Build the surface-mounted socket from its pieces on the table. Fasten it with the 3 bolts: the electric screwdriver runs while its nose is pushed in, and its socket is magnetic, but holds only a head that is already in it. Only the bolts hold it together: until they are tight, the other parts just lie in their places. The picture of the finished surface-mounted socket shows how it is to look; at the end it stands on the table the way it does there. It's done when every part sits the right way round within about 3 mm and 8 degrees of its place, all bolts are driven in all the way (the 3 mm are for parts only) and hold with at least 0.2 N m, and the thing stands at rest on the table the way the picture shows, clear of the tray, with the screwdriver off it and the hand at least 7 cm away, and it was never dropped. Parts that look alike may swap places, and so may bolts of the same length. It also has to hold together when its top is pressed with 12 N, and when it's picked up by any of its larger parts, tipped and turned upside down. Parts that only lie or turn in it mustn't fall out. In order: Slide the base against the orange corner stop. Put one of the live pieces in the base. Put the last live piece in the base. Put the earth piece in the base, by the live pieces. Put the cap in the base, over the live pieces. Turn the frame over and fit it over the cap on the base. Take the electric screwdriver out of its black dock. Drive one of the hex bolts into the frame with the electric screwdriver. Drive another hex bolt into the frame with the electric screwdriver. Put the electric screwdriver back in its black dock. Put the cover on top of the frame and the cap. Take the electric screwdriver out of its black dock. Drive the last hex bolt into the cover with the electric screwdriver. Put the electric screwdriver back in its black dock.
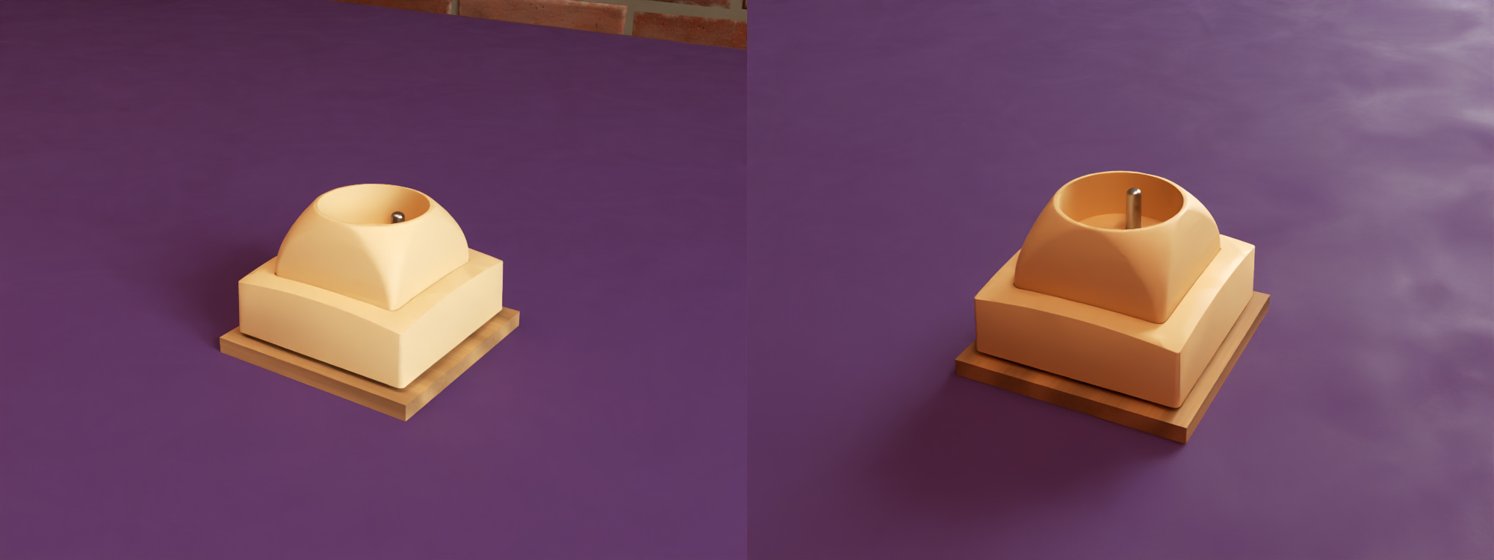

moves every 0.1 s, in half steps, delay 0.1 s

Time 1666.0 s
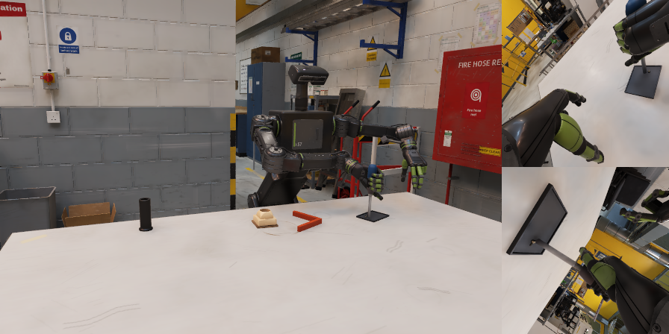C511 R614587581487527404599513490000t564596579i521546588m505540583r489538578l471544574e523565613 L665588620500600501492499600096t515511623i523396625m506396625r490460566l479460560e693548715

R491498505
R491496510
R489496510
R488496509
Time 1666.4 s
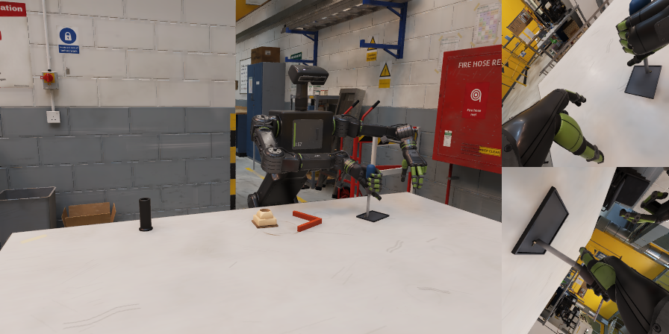C511 R613587583488527404599512491000t564596579i521546588m505540583r489538578l471544574e522565613 L665588620500600501492499600096t515511623i523396625m506396625r490460566l479460560e693548715

R488496507
R487496505
R486496503e492492496
R489496504
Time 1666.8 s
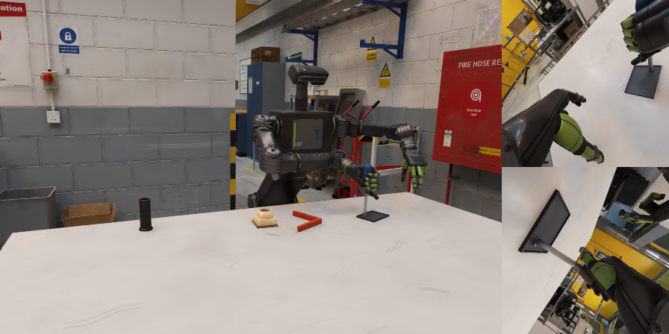C511 R610587584488527404599513491000t564596579i521546588m505540583r489538578l471544574e520565613 L665588620500600501492499600096t515511623i523396625m506396625r490460566l479460560e693548715

R491496503
R490498502
R489498500
R491498499
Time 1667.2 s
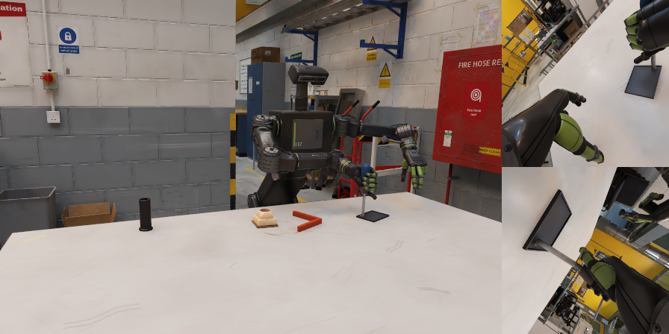C511 R609587584488527404599513491000t564596579i521546588m505540583r489538578l471544574e518564612 L665588620500600501492499600096t515511623i523396625m506396625r490460566l479460560e692548715

R493498498
R494496500
R496492501
R496486501
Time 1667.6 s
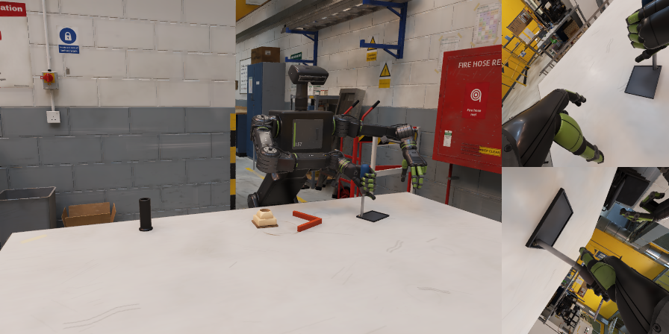C511 R608587583488527404599513491000t564596579i521546588m505540583r489538578l471544574e517564612 L665588620500600501492499600096t515511623i523396625m506396625r490460566l479460560e692548715

R495482498500500500500
R492480495
R493486494
hold
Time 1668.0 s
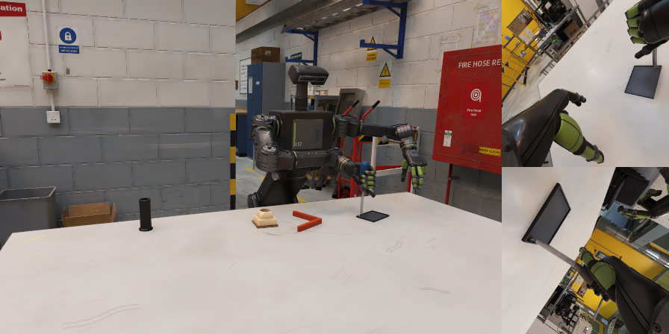C511 R607584582488526404599513491000t564596579i521546588m505540583r489538578l471544574e516563612 L665588620500600501492499600096t515511623i523396625m506396625r490460566l479460560e692548715

hold
hold
hold
R496496501
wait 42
R496496501502504499500
R495498504502510499500
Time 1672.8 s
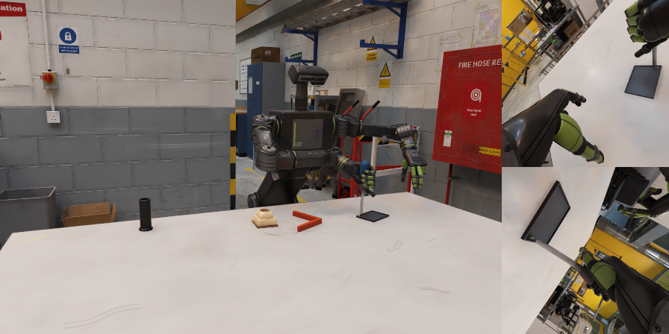C511 R607584582486526405599513490000t564596579i521546588m505540583r489538578l471544574e516563612 L665588620500600501492499600096t515511623i523396625m506396625r490460566l479460560e692548715

R491498505500518500500
R488498507500526500500
R486498507500532500500
R485498510500534500500
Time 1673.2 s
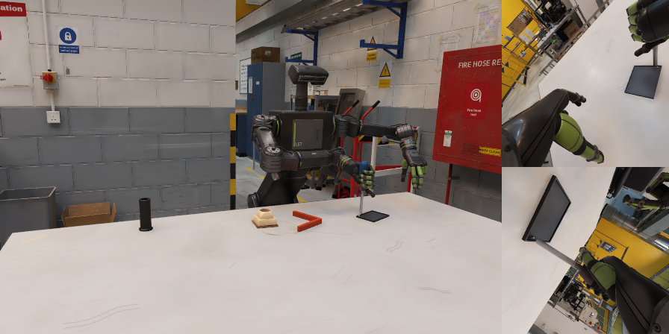C511 R604584583470526408595513472000t564596579i521546588m505540583r489537578l471544574e523565613 L665588620500600501492499600096t515511623i523396625m506396625r490460566l479460560e692548715

R487498511500528500500
R491498510502520499500
R493498505502510499500
R496500501500504500500
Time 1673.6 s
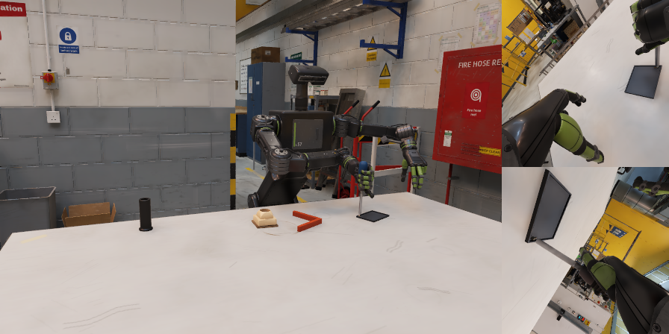C511 R602584585456526414590513458000t564596579i521546588m505540583r489537578l471544574e529567615 L665588620500600501492499600096t515511623i523396625m506396625r490460566l479460560e692548715

R498504501
R499504503
R499502503
R499502503
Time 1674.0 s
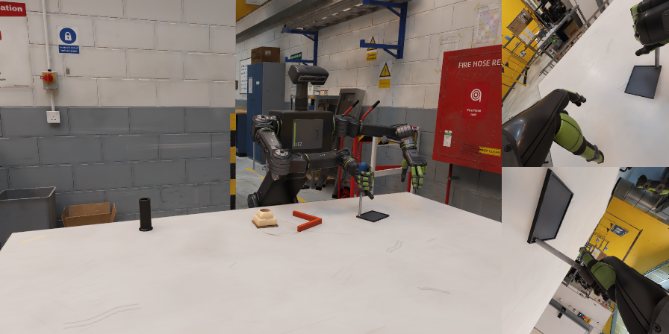C511 R602586585455526414590513457000t564596579i521546588m505540583r489537578l471544574e529567615 L665588620500600501492499600096t515511623i523396625m506396625r490460566l479460560e692548715

R498502501e501496497
R496502501
hold
hold
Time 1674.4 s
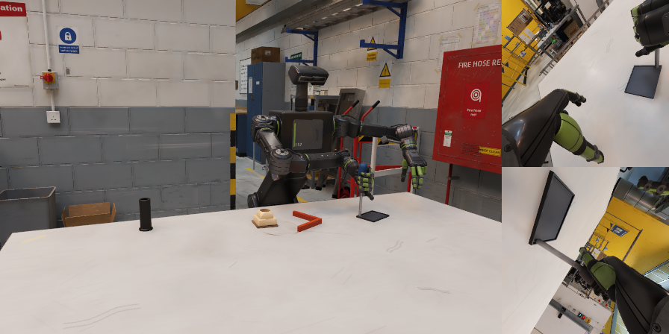C511 R602586585456526414590513457000t564596579i521546588m505540583r489537578l471544574e529567615 L665588620500600501492499600096t515511623i523396625m506396625r490460566l479460560e693548714

hold
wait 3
R504498500500494500500
R511498500500488500500
R522500501500480500500i500498495
